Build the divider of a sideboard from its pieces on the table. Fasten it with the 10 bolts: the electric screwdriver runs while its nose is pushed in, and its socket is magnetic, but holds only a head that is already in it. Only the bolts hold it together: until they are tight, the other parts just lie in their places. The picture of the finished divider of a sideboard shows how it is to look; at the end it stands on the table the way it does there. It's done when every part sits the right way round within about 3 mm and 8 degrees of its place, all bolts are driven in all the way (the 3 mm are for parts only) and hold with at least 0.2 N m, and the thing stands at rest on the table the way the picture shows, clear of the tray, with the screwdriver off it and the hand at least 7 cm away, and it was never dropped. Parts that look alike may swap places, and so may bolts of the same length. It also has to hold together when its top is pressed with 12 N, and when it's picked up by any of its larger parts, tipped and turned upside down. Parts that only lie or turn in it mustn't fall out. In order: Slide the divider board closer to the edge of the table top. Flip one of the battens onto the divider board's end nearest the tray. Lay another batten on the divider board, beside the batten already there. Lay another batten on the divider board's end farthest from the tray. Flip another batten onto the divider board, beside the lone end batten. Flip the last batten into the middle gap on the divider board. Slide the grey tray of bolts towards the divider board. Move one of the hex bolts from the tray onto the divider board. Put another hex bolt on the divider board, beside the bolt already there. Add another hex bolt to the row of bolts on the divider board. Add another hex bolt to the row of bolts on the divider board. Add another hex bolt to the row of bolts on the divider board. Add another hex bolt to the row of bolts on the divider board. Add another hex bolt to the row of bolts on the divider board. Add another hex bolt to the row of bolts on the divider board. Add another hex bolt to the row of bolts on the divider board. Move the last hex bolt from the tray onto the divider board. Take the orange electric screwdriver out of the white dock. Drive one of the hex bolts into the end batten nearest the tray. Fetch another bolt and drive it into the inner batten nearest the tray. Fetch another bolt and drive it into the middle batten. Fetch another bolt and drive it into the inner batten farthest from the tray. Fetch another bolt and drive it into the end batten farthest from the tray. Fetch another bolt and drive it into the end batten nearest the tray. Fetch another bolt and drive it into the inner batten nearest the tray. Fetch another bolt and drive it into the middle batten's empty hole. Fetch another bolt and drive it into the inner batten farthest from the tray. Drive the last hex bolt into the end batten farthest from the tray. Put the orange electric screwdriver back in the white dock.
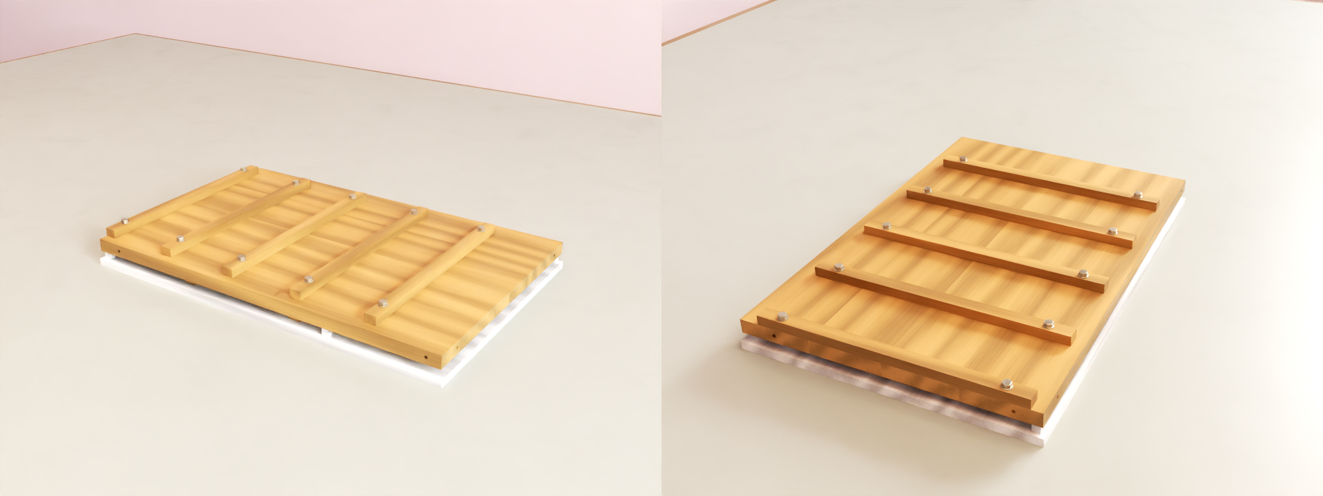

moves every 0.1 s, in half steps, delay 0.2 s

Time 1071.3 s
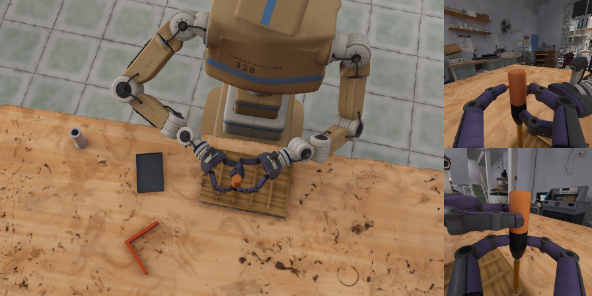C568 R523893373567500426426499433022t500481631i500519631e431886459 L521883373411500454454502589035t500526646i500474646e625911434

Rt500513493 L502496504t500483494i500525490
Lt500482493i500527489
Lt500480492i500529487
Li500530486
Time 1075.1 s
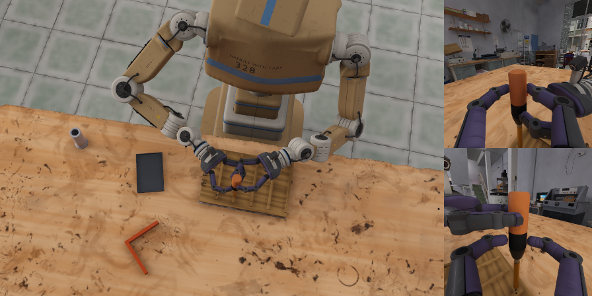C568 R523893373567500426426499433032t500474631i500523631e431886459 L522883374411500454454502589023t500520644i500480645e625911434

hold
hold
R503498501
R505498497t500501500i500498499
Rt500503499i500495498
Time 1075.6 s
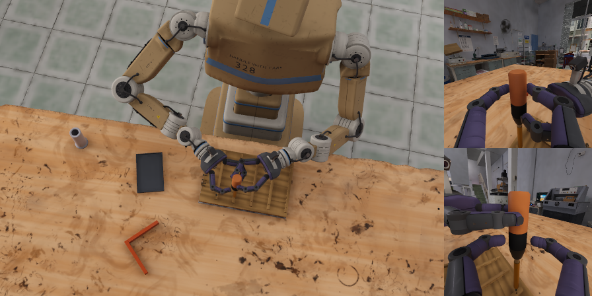C568 R523893373567500426426499433038t500472630i500527631e431886459 L522883373411500454454502589023t500520644i500480645e625911434

Rt500505498i500492497
Rt500507497i500490496
Rt500510496i500485493
Rt500510497i500486494
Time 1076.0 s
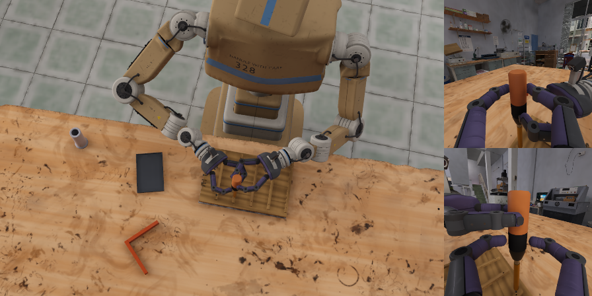C568 R524893372567500426426499433032t500475629i500523629e432886458 L522883373411500454454502589023t500520644i500480645e625911434

Rt500507498i500490496
Rt500509497i500487495
Rt500512495i500483492
Rt500512494i500482491
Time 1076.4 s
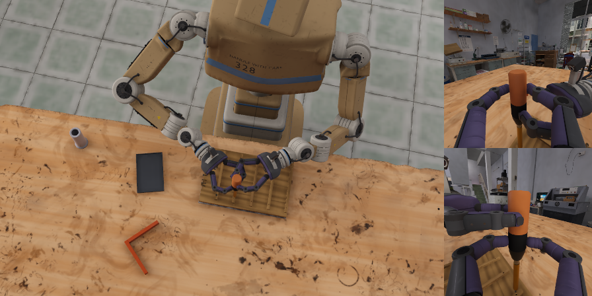C568 R524893372567500426426499433024t500479629i500519628e432886458 L522883373411500454454502589023t500520644i500480645e625911434

Rt500514493i500480489
Ri500479489
hold
hold
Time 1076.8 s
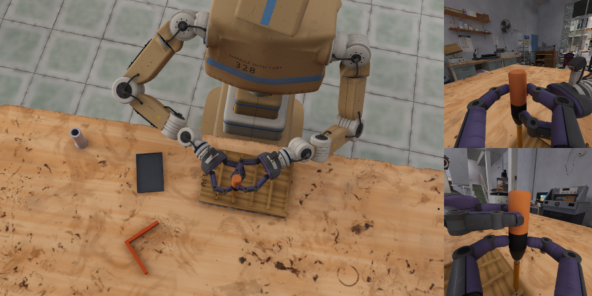C568 R524893372567500426426499433024t500479629i500520629e432886458 L522883373411500454454502589023t500520644i500480645e625911434

hold
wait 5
Li500531484
hold
hold
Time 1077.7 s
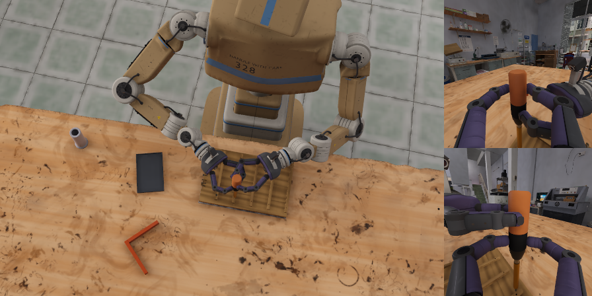C568 R524893372567500426426499433023t500479629i500519629e432886458 L522883373411500454454502589023t500520644i500480645e625911434

Lt500481493
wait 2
Lt500490497i500517494
Lt500500499i500501500
Lt500502500i500498500
Lt500504500i500496500
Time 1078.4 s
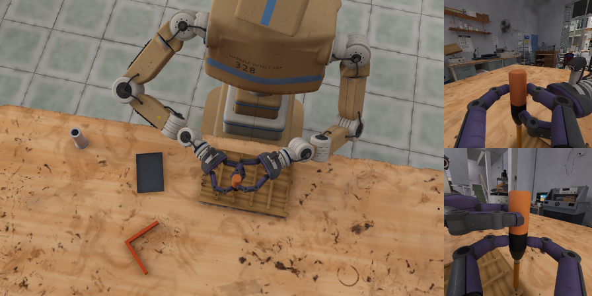C568 R523893372567500426426499433023t500480629i500520630e432886458 L522883373411500454454502589024t500521645i500480645e625911434

hold
hold
hold
Lt500502500i500498500
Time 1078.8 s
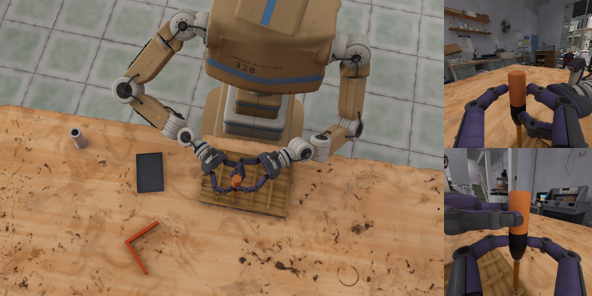C568 R524893372567500426426499433023t500480629i500520630e432887458 L522883374411500454454502589032t500525645i500476646e625911434

Lt500510501i500490501
hold
hold
Lt500503500i500496500
hold
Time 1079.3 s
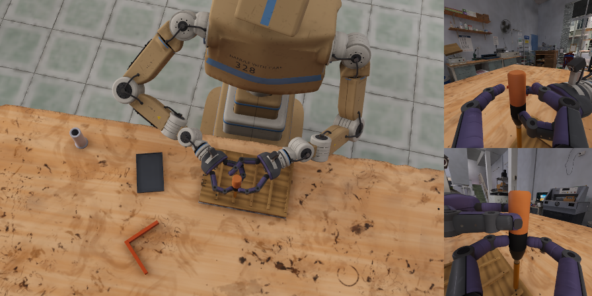C568 R524893372567500426426499433023t500480629i500520630e432887458 L522883373411500454454502589049t500533646i500468647e625911434

hold
hold
hold
hold
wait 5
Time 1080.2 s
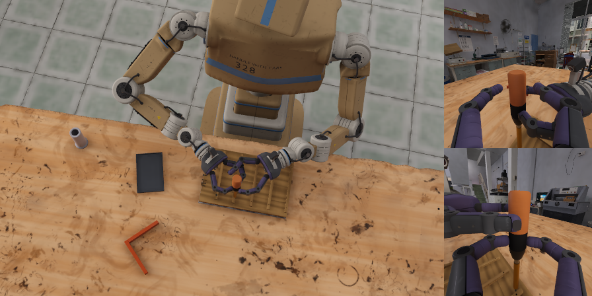C568 R524893372567500426426499433023t500480629i500520630e432887458 L522883373411500454454502589053t500535646i500465646e625911434

hold
hold
hold
hold
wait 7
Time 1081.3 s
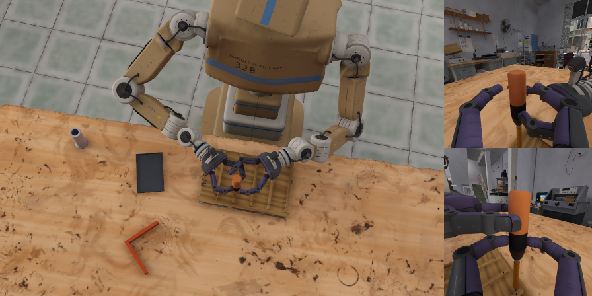C568 R524893372567500426426499433023t500480629i500520630e432887458 L522883373411500454454502589053t500535646i500465646e625911434

hold
hold
hold
hold
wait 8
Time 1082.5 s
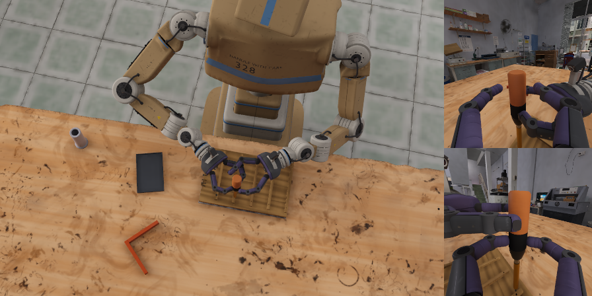C568 R524893372567500426426499433023t500480629i500520630e432887458 L522883373411500454454502589053t500535646i500465646e625911434

hold
hold
hold
hold
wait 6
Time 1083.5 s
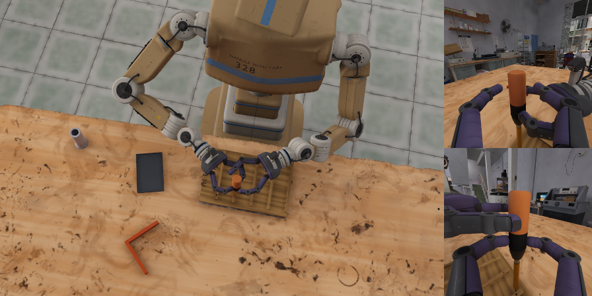C568 R524893372567500426426499433023t500480629i500520630e432887458 L522883373411500454454502589053t500535646i500465646e625911434

hold
hold
hold
hold
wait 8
